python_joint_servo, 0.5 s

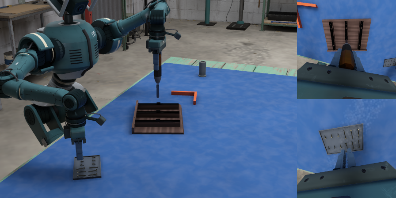R joints 81 58 -83 74 -94 89 -36, 523 -422 58, -1 1 -100, 78 -63 -1, 8. L joints 120 23 -105 85 -62 91 80, 478 86 248, -1 0 -100, 38 -93 0, 32. Torso joints 285. Base. Camera 1478 -1224 747, -58 73 -37, 78 62 -1
right.servo_j([1.421, 1.015, -1.447, 1.285, -1.646, 1.549, -0.622])
right.gripper.move(0.008)
left.servo_j([2.101, 0.399, -1.835, 1.476, -1.079, 1.583, 1.399])
left.gripper.move(0.032)
torso.move(0.285)
base.move(0.000, 0.000, 0.000)

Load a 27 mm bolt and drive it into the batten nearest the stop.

right.servo_j([1.397, 1.015, -1.450, 1.276, -1.649, 1.519, -0.639])
right.gripper.move(0.009)
left.servo_j([2.103, 0.398, -1.834, 1.475, -1.078, 1.585, 1.399])
left.gripper.move(0.000)
